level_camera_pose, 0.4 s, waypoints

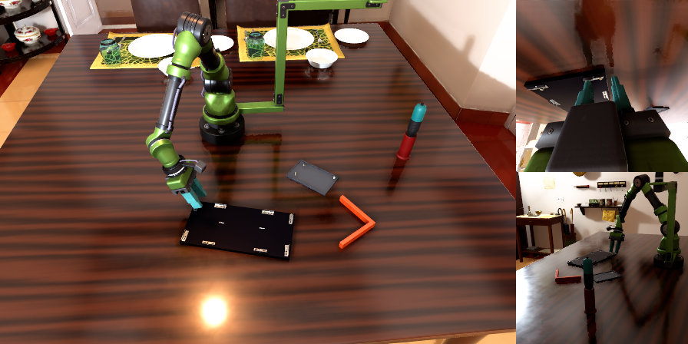R -182 832 730, 38 92 -6, 17 0 99, 35. Camera 865, 0 70 71, 100 0 0
R455708432538592494517500599035

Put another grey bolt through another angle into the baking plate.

R455709433537592494517500599025
